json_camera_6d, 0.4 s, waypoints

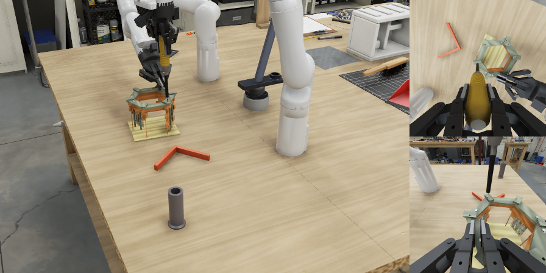R -153 -193 1640, 41 77 -49, -89 23 -38, 8. L -129 -284 1453, 1 86 52, -67 -38 64, 30. Camera 827, 0 -86 -51
{"right": {"position": [-0.153, -0.193, 1.640], "rotation": [0.182, -0.592, -0.786, -0.894, 0.233, -0.382], "gripper": 0.008}, "left": {"position": [-0.129, -0.284, 1.453], "rotation": [-0.745, 0.350, -0.568, -0.667, -0.382, 0.640], "gripper": 0.030}}

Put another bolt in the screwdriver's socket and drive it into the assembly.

{"right": {"position": [-0.153, -0.193, 1.639], "rotation": [0.181, -0.592, -0.786, -0.894, 0.234, -0.382], "gripper": 0.009}, "left": {"position": [-0.131, -0.285, 1.455], "rotation": [-0.745, 0.350, -0.568, -0.667, -0.382, 0.639], "gripper": 0.000}}
